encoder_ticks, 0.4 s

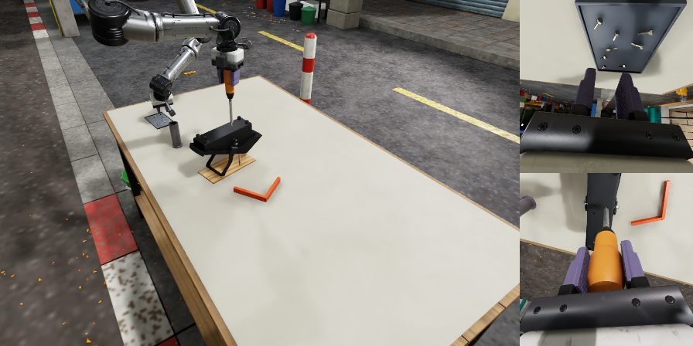R joints 63 23 -79 80 66 -85 -35, 565 -99 363, -1 1 -100, 100 2 0, 37. L joints 17 14 -99 82 42 -85 52, 65 57 73, -41 29 -86, -57 -82 0, 28. Torso joints 635. Base. Camera 1166 -1004 788, -37 70 -61, 88 47 0
2765,2309,1144,2958,2802,1083,1648,37,2243,2206,917,2986,2522,1082,2636,28,635,0,0,2048

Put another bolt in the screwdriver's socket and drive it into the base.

2766,2307,1145,2955,2802,1083,1645,0,2236,2192,914,2950,2527,1089,2618,28,635,0,0,2048
